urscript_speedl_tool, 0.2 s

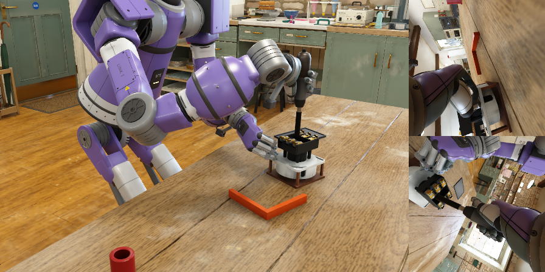R 282 247 964, 93 34 16, -21 11 97, 0, tips 64 96 79, 21 34 78, 6 29 65, -12 30 67. L 198 439 1002, 86 48 -15, 17 1 99, 0, tips 17 -42 105, 20 -50 107, 6 -45 63, -10 -43 55. Base. Camera 1254, 0 36 93, 100 0 0

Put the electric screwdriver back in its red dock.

speedl(in_tool([-0.016, -0.002, -0.006, 0.00, 0.00, 0.00]), a=5) # right
rq_move(255) # right
set_thumb([0.000, 0.000, 0.000]) # right
set_index([0.000, 0.000, 0.000]) # right
set_middle([0.000, 0.000, 0.000]) # right
set_ring([0.000, 0.000, 0.000]) # right
speedl(in_tool([0.000, 0.000, 0.000, 0.00, 0.00, 0.00]), a=5) # left
rq_move(255) # left
set_thumb([0.000, 0.000, 0.000]) # left
set_index([0.000, 0.000, 0.000]) # left
set_middle([0.000, 0.000, 0.000]) # left
set_ring([0.000, 0.000, 0.000]) # left
set_base([0.000, 0.000, 0.00])
